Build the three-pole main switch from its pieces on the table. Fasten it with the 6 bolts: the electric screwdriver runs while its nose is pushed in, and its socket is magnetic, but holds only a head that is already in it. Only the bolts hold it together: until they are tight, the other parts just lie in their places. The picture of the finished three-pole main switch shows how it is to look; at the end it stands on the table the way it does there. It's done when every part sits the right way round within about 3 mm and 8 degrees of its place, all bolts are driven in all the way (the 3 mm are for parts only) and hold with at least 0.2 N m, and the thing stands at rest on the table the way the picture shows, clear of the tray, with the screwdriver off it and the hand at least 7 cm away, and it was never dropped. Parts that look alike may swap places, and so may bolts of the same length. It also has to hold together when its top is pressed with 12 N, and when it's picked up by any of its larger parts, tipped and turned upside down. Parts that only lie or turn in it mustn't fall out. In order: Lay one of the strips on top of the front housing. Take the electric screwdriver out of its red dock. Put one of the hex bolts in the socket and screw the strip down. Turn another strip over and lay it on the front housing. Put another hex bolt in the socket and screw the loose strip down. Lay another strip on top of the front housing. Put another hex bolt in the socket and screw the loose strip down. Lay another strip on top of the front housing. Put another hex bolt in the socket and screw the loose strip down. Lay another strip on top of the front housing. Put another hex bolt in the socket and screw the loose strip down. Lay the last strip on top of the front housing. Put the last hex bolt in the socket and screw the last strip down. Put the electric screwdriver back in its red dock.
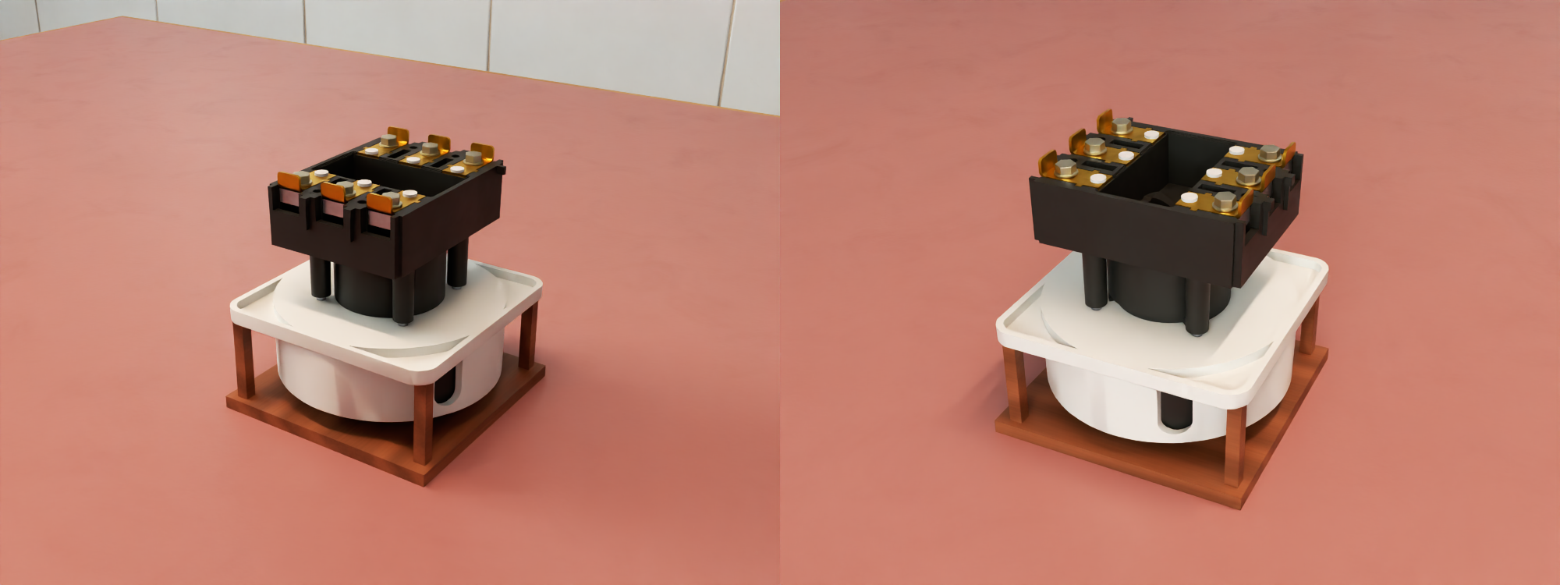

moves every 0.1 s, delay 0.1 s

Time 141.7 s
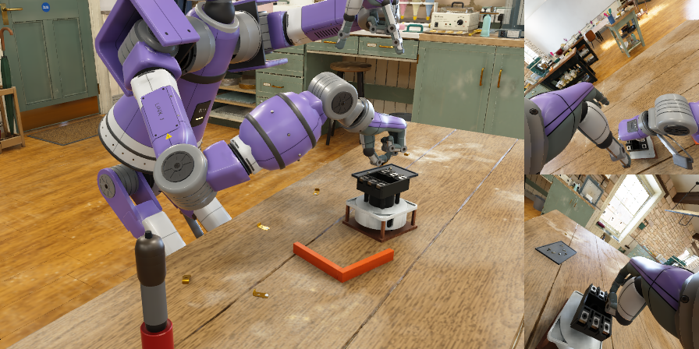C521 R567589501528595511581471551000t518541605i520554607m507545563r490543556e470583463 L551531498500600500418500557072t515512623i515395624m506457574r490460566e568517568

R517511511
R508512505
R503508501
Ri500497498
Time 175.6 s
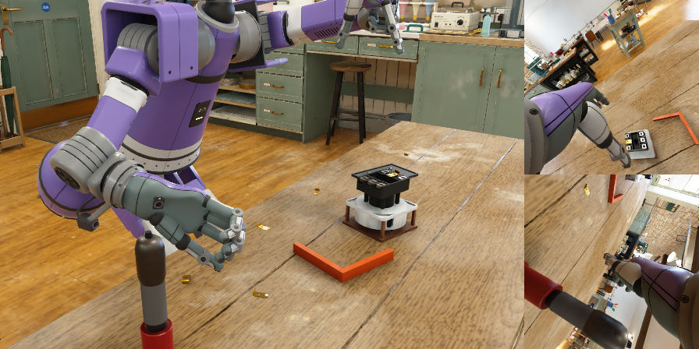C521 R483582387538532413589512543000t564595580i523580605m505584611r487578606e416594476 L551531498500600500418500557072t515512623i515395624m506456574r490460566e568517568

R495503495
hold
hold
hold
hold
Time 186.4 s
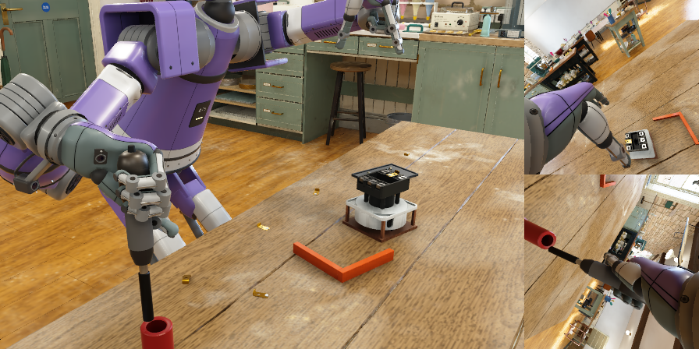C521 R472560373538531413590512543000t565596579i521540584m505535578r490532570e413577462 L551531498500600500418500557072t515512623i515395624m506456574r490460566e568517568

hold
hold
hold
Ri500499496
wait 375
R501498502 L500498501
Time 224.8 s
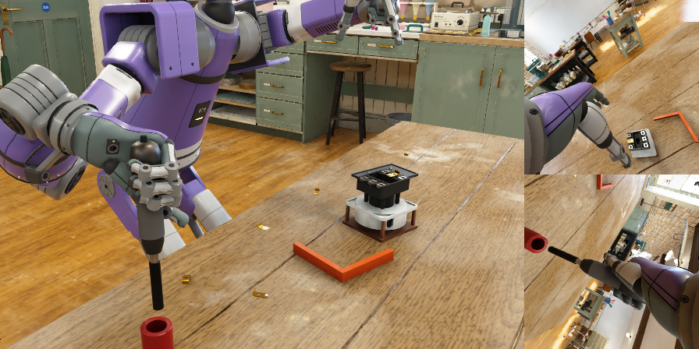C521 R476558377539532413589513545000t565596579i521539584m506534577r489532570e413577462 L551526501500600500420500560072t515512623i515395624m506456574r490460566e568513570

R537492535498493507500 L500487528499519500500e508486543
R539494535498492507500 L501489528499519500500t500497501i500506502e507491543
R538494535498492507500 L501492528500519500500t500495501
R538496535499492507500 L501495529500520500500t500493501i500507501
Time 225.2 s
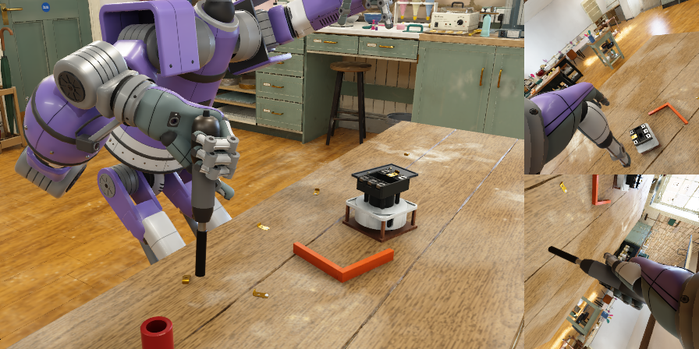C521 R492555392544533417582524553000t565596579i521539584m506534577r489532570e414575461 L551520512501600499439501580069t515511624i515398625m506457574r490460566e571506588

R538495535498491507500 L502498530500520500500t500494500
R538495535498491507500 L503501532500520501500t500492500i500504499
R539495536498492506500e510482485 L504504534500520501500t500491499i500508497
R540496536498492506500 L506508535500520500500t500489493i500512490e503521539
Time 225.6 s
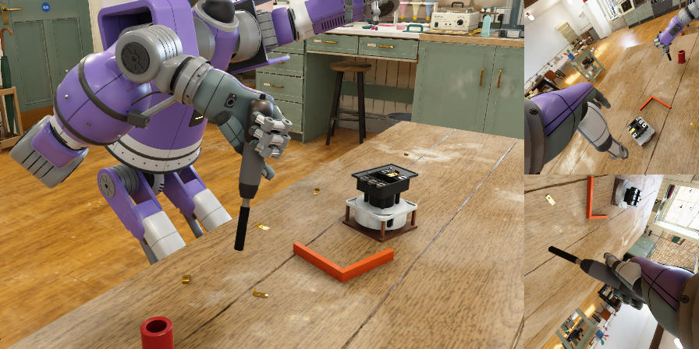C521 R509553408550535421572534561000t565596579i521539584m506534577r489532570e415569456 L552520526500600498466502594055t515501624i515406625m506457574r490460566e574513602

R538495535497492506500e522485485 L509514536500519500500t500487485i501514483
R538494536497492506500 L511519538500519500500t501487491i500507496
R539496536497491507500 L513527539501518501500t500487497i501511498m500500498r500500498
R538495535497492506500m500501493 L515531538501516501500t500486496i501514495m500500497r500500497
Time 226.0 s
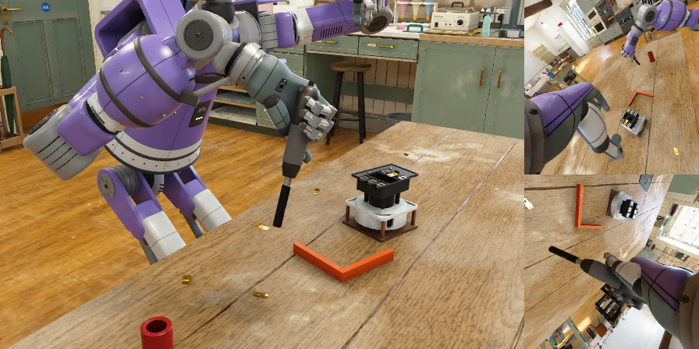C521 R526552423555536425562543566000t565596579i521539584m506534577r489532570e424563450 L555527541501600498493502600030t516484613i515421615m506456574r490460566e574523619

R538496535497492506500 L517536535500514500500t501482492i503519488m500500497r500500497
R538496535496492506500 L518539531500511500500t502486492i503514490m500500497r500500497
R539496535496492506500 L518542528500507500500t502488490i502510493m500500497r500500497
R540497536496492505500i500499496 L518544526500504500500t502487491i502510495m500500497r500500497
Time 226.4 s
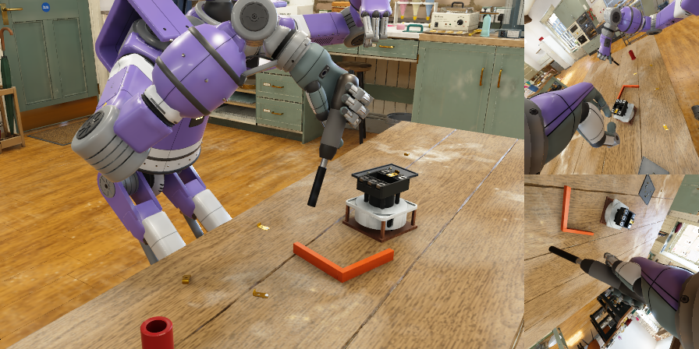C521 R542550438561536429550552570000t565596579i521539584m506534577r489532570e444562447 L562543556500600498512502599000t517464606i519442603m506457570r490459562e567535639

R538497535496492505500e550498507 L518543524t502489494i502509498m500500497r500500497
R538497536496492506500 L518545522t501492498i501508499m500500497r500499497
R539496536496493506500i500499496 L518546521t499510505i497493506m500500506r500501506
R539497536495493505500 L518547520t499510504i497492505r500501506
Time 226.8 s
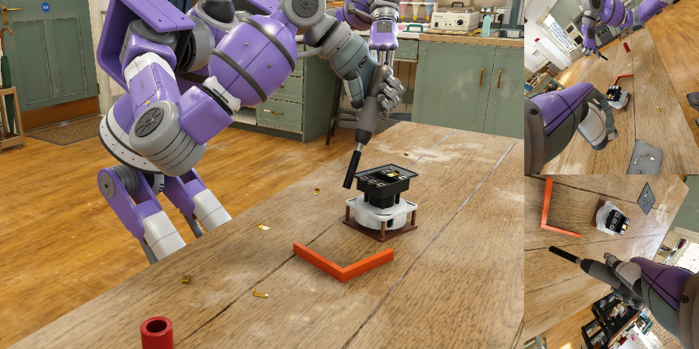C521 R559549454566537434537560571000t565596579i521539584m506534577r489531570e465561450 L570562565500600498514503599000t518458603i520446604m506457566r490459558e555536655

R538497536495492505500 L518546518m500500505r500501506
R538497537495491505500 L518548516m500500502r500499503
R538497536495492505500 L518547515m500500502
R539497537494492505500 L518549515
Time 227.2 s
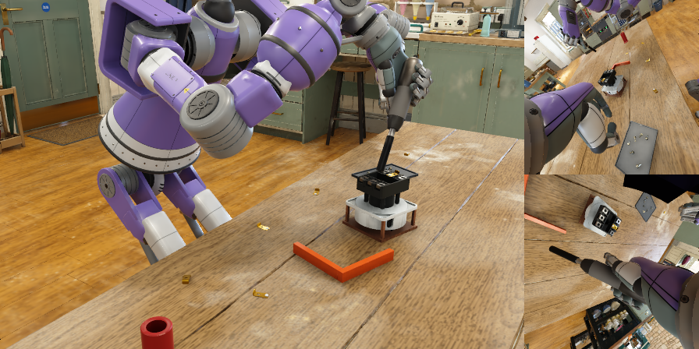C521 R576548469570537439525568569000t564596579i521539584m506534576r489531570e484556456 L578582573500600498514503599005t517467606i518439608m506457573r490460566e548534661

R539497536494492505500 L518548514
R539497536494491504500i500499496 L518548513
R538498535494491504500 L517546511
R537498534494491504500 L514543509
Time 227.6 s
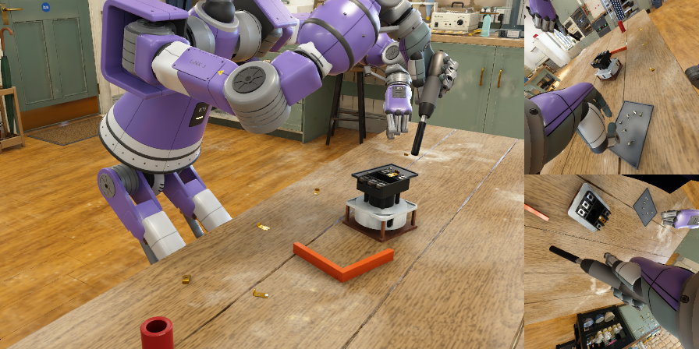C521 R593547485575536444512575565000t564596579i521539584m506534576r489531570e500549468 L586603579499600497514503599005t517468606i518438608m506457574r490459566e549537661

R536499534493491504500r499502495 L510534506
R532500531494492504500 L506521504
R524502524496494502500e516485524 L502510502
R515503515498497501500e508488513
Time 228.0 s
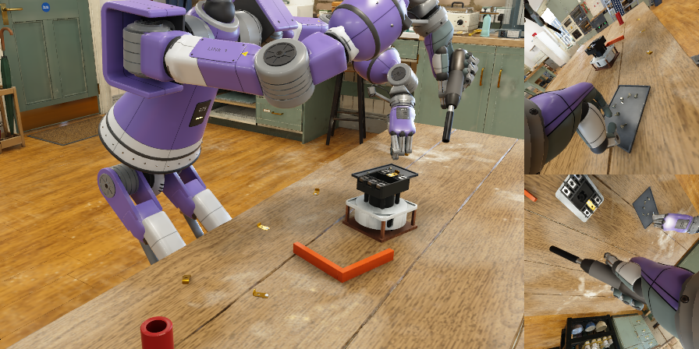C521 R607547499579535450500582558000t564596579i521539583m506534576r489531569e512541482 L590615581500600497514503599005t517468606i518438608m506457574r490459566e552542658

R507502505
Ri500499496
hold
R499500500
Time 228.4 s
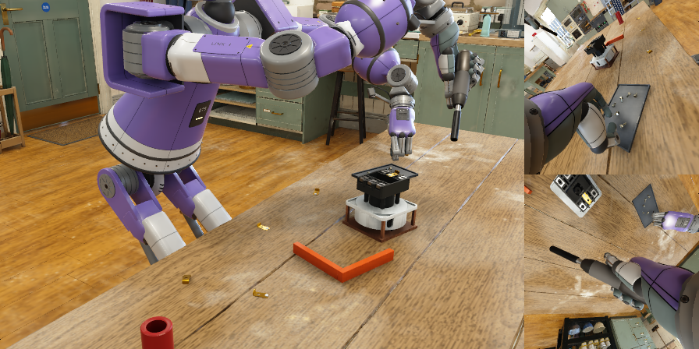C521 R610548502580535451499582557000t564596579i521539583m506533576r489531569e514538485 L590616581500600497514502599005t517468606i518438608m506457574r490459566e552542658

hold
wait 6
L499502499
L498507499
L496511499501499500500
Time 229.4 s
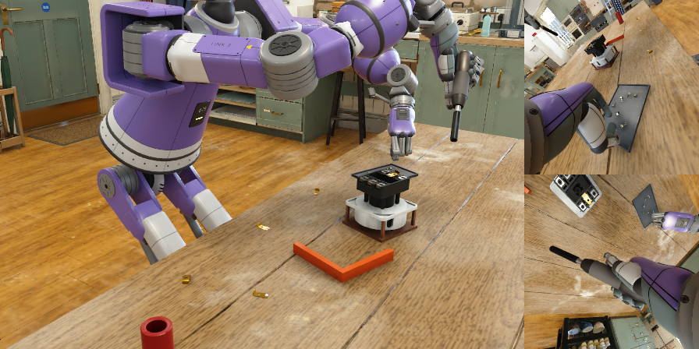C521 R610548502580535451499582557000t564596579i521538583m506533576r489531569e514538485 L590616581500600497514502599005t517468606i518438608m506457574r490459566e552542658

L496514499501498500500
L497513499
L498512499
L499509500
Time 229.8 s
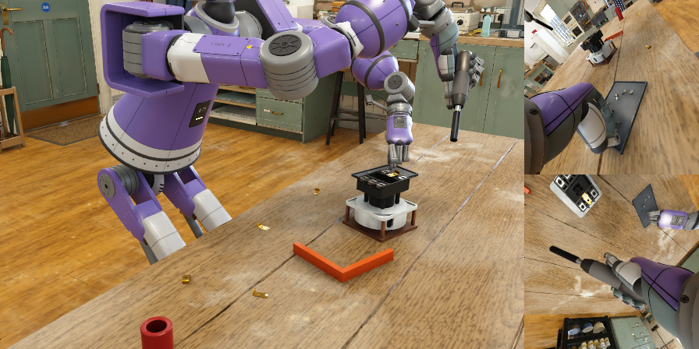C521 R610548502580535451499582557000t564596579i521538583m506533576r489531569e514538485 L588621581500600498512502599005t517468606i518438608m506457574r490459566e552544658

L500506500
L500503500
hold
L500501500
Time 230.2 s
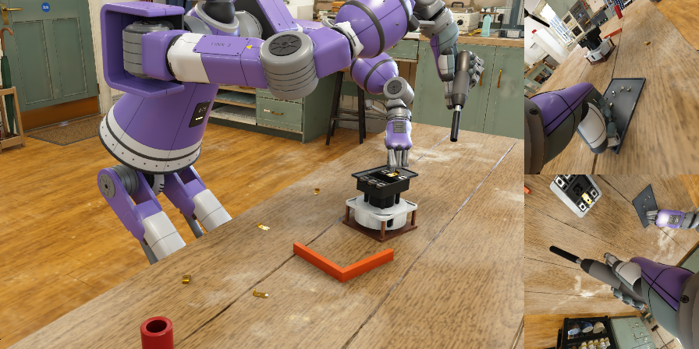C521 R610548502580535451499582557000t564596579i521538583m506533576r489531569e514538485 L588624580500600498512502599005t517468606i518438608m506457574r490459566e553545657

hold
hold
hold
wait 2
L500501500500499500500
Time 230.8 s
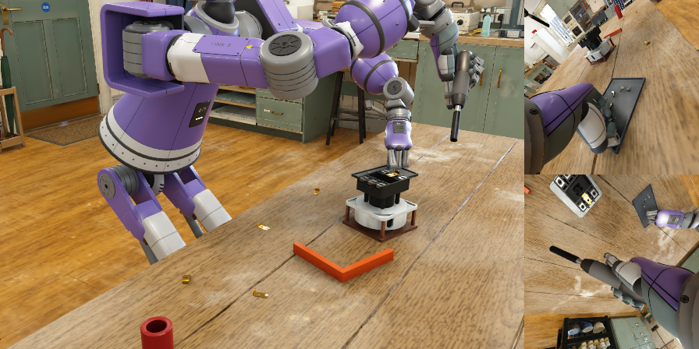C521 R610548502580535451499582557000t564596579i521538583m506533576r489531569e514538485 L588624580500600498512502599005t517468606i518438608m506457574r490459566e553545657

L500502500
hold
hold
Lt500499500
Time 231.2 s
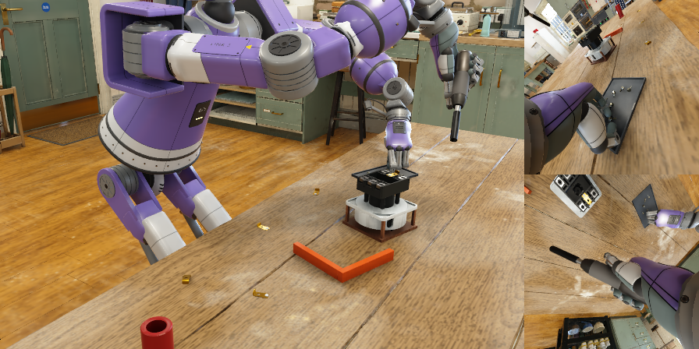C521 R610548502580535451499582557000t564596579i521538583m506533576r489531569e514538485 L588624580500600498511502599005t517468606i518439608m506457574r490459566e552545657

Lt500497499i500503499m500500499r500500499
Lt501495498i501505498m500500497r500500497
L499502500t501495498
Li501503499m500500497r500500497
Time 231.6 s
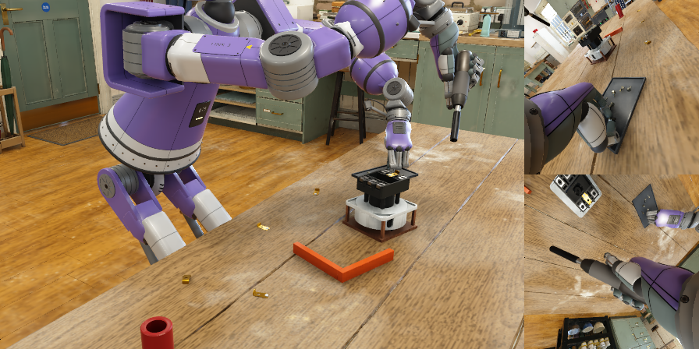C521 R610548502580535451499582557000t564596579i521538583m506533576r489531569e514538485 L588625580500600498511502599000t518464605i519442606m506457572r490459564e553545657

Lm500500497r500500497
Lt500498500i500502500m500500497
Li500503500m500500497r500500497
Lt500497499m500500497
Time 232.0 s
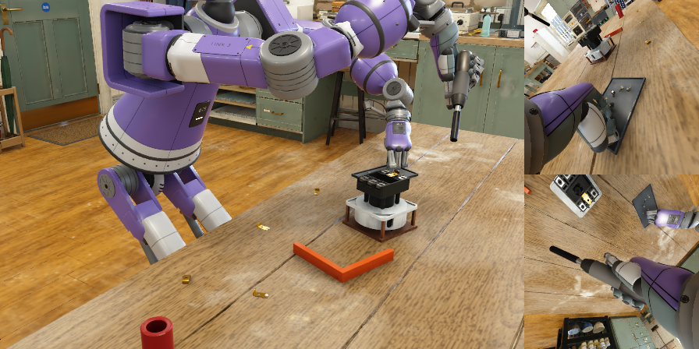C521 R610548502580535451499582557000t564596579i521538583m506533576r489531569e514538485 L588625580500600498511502599000t518463605i519443606m506457568r490459561e553545657

Lm500500497r500500497
Lt500496499i500503499m500500497r500499497
hold
Lm500499498
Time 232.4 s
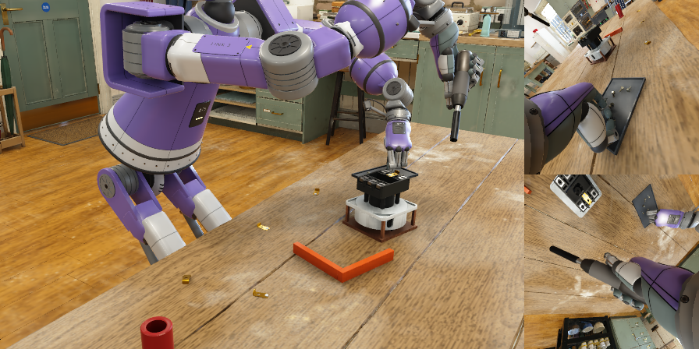C521 R610548502580535451499582557000t564596579i521538583m506533576r489531569e514538485 L588625580500600498511502599000t517462605i519444606m506457565r490459557e553545657

Li501504499r499499499
Lt501494497i501505498m500499500
Lt502488493i502511494r500499501
Lt503482488i503517489r500500501
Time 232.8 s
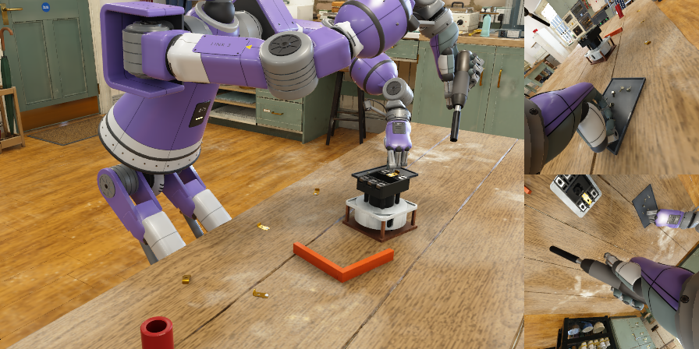C521 R610548502580535451499582557000t564596579i521538583m506533576r489531569e514538485 L588624580500600498511502599000t517462605i519444606m506456563r490458556e553545657

Lt503483489
Lt503483490i503517489m500499499r500500499
hold
hold
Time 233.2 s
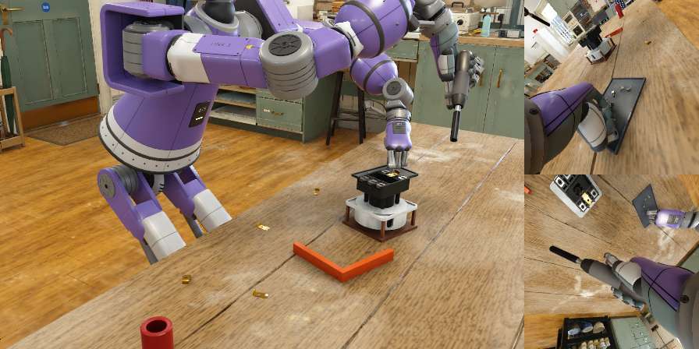C521 R610548502580535451499582557000t564596579i521538583m506533576r489531569e514538485 L588624580500600498511502599000t518460604i519444607m506455563r490457557e553545657

hold
L500501501
L500498501
L500495501
L501493500
L500493499
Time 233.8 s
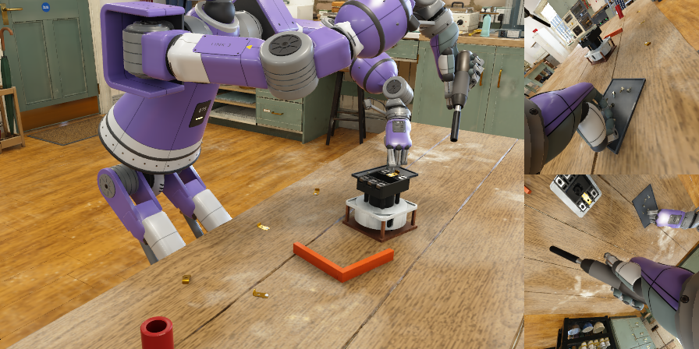C521 R610548502580535451499582557000t564596579i521538583m506533576r489531569e514538485 L588623581500600498511502599000t518460605i519444607m506455563r490457556e552545657

hold
hold
hold
hold
hold
hold
hold
hold
hold
hold
Li503517488
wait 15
Lt504484490
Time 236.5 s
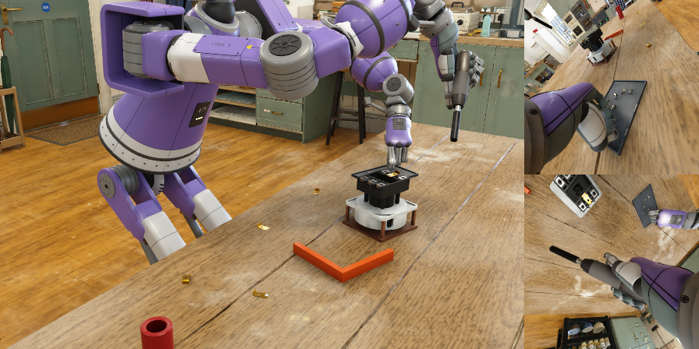C521 R610548502580535451499582557000t564596579i521538583m506533576r489531569e514538485 L588622580500600498511502599000t518460605i519444607m506455563r490457556e552544658

Li504517487
hold
hold
Li504517488
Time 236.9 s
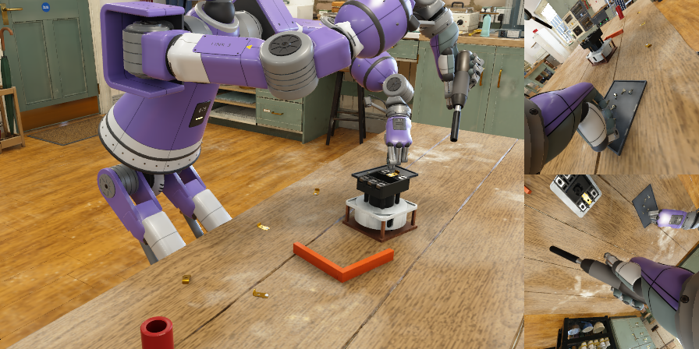C521 R610548502580535451499582557000t564596579i521538583m506533576r489531569e514538485 L588622580500600498511502599000t519461605i519444607m506455563r490457556e552544658

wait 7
L500499500
R498500504502499500500 L502494494
R497501508505498499500e497501495 L504487485t502484491
R496503513509497498500e495502491 L505482476500503500500
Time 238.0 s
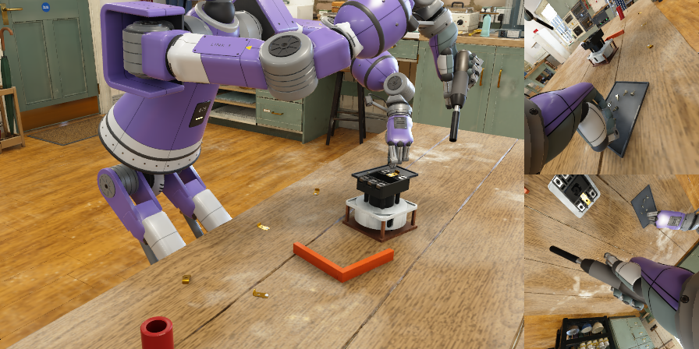C521 R610548503580535452499581558000t564596579i521538583m506533576r489531569e514538485 L589620579500600498511502599000t519461605i519444607m506455563r490457556e552544657

R495504515513496498500 L505479471500507500500
R493505517516495498500r500502495 L503483476500512500500i504517487
R493504518517495497500 L501489485500517500500
R493505520517494497500 L499494491500519500500
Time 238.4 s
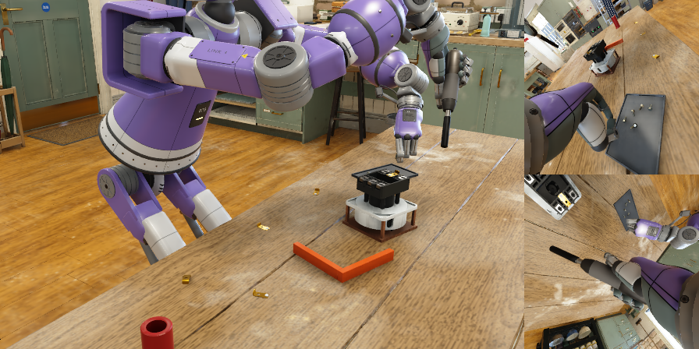C521 R608551510584541465498568573000t564596579i521538583m506533576r489531569e512542481 L590613568500600498524502597000t519461605i519445607m506455563r490457556e557549651

R493505520517494498500 L499495492499519500500
R493505520517495498500i500499496 L499496493499519499500
R493505520517495498500 L498496494499519498500
R493506520517494499500 L498497494498519496500i504516488
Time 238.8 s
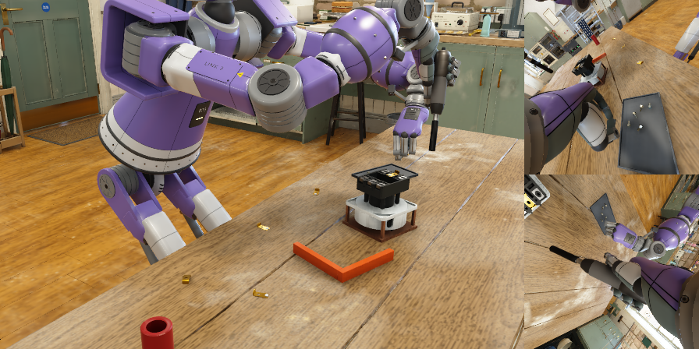C521 R605553519588544482494548588000t564596579i521538583m506533576r489531569e509551479 L590611565500600497550502586000t519459605i519446606m506455563r490457556e561554645

R493506519517494499500r499502495 L498497495496518495500t502484491i504516488
R493506519517495499500 L498498496494517495500
R493506518517495500500 L497499497493516494500e501499499
R494506519517494500500 L497499498491515493500
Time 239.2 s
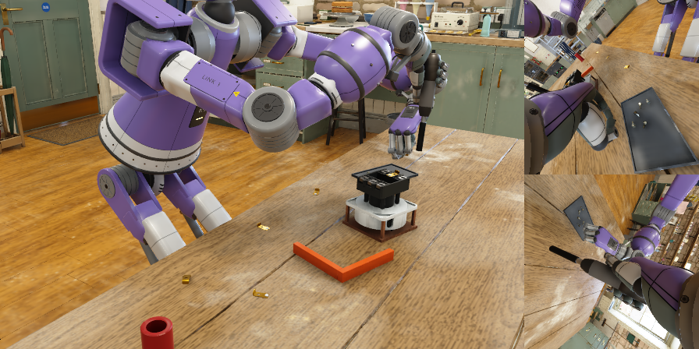C521 R602556528589545500487524596000t564596579i521538583m506533576r489531569e507561480 L589609563506599489572503570000t519459605i519446606m506455563r490457556e563556641

R494507518516495500500 L498498498490513492500
R494507517516495500500 L498499498488512492500
R495507514514495501500 L498499499487511493500
R496507511511496501500m500502494 L498500500485511493500
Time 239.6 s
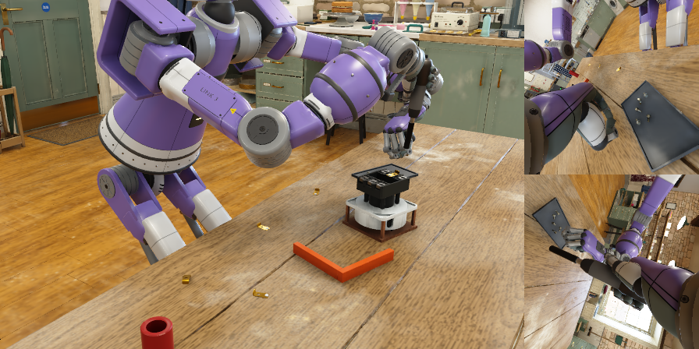C521 R599559536589542518480501598000t564596579i521538583m506533576r489531569e504571483 L588609561514595472584504554000t518459605i519446606m506455563r490457556e562555643

R498507508506498501500 L497500500485510493500
R499504504 L498500501484508493500
R499502502501500500500 L498500500484508493500i504517487
L498501500484508494500
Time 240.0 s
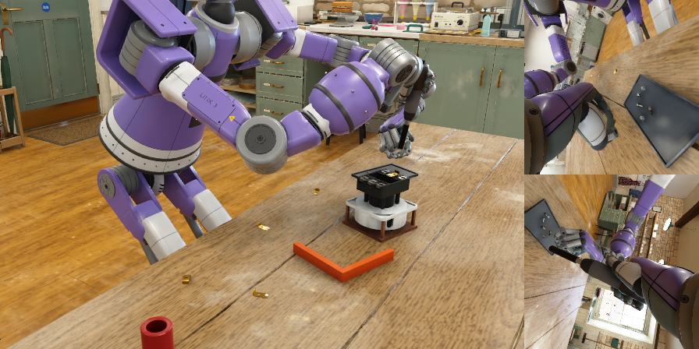C521 R598561539588541523477493597000t564596579i521538583m506533575r489531569e503576486 L588608560518584449591505541000t518459605i519446606m506455563r490457556e559555648

L499501500483507494500
L499502500482506494500
L498502500482506495500
L499501499482506496500
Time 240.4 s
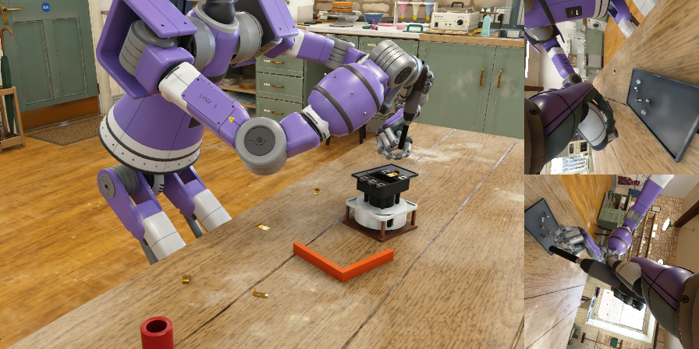C521 R598561539588541523477493597000t564596579i521538583m506533575r489531569e502576486 L587608560519567428595505530000t518459605i519446607m506455563r490457556e556555651

R500499500500500501500 L498501498482506496500e494516500
L495500494483505496500
L491499488486504497500e493522496
L490491476491503498500e494524492
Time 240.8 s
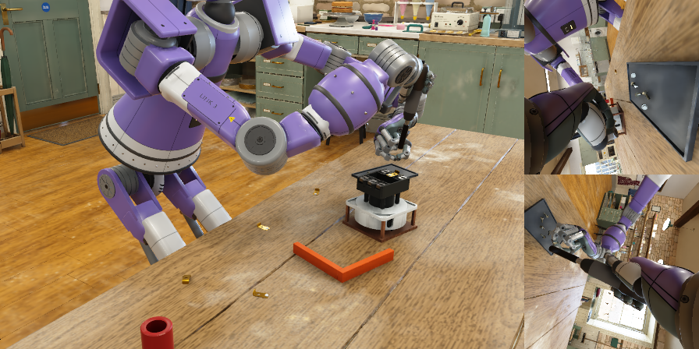C521 R598561539588541523477493597000t564596579i521538583m506533575r489531569e503576486 L586607557516546413598506521000t518459605i519446607m506455563r490457556e554561651

L489485467e497525487
L494484470e500521486
L499487480e501516488
L502492490
